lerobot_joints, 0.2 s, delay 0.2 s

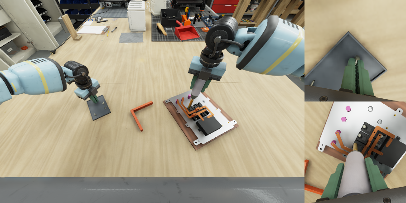R joints 119 38 -86 95 -88 94 81, 537 -193 186, 0 0 -100, -41 -91 0, 36. L joints 115 40 -110 70 -85 68 94, 601 326 15, 0 0 -100, 90 -45 0, 3. Torso joints 392. Base. Head 0 52. Camera 195 0 529, 61 0 -79, 0 -100 0
{"right_j1.pos": 118.8, "right_j2.pos": 38.1, "right_j3.pos": -86.0, "right_j4.pos": 95.3, "right_j5.pos": -88.5, "right_j6.pos": 94.4, "right_j7.pos": 81.5, "right_grip.pos": 33, "left_j1.pos": 114.6, "left_j2.pos": 39.8, "left_j3.pos": -110.4, "left_j4.pos": 70.5, "left_j5.pos": -84.9, "left_j6.pos": 67.8, "left_j7.pos": 93.8, "left_grip.pos": 2, "t1.pos": 392.4, "forward.pos": 0.0, "left.pos": 0.0, "turn_left.pos": 0.0, "pan.pos": 0.0, "tilt.pos": 52.1}

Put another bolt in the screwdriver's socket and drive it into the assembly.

{"right_j1.pos": 118.9, "right_j2.pos": 38.3, "right_j3.pos": -86.0, "right_j4.pos": 95.7, "right_j5.pos": -88.8, "right_j6.pos": 94.2, "right_j7.pos": 81.7, "right_grip.pos": 18, "left_j1.pos": 116.3, "left_j2.pos": 40.7, "left_j3.pos": -110.0, "left_j4.pos": 72.2, "left_j5.pos": -84.7, "left_j6.pos": 69.5, "left_j7.pos": 94.4, "left_grip.pos": 0, "t1.pos": 392.6, "forward.pos": 0.1, "left.pos": -0.2, "turn_left.pos": 0.0, "pan.pos": -0.1, "tilt.pos": 52.1}
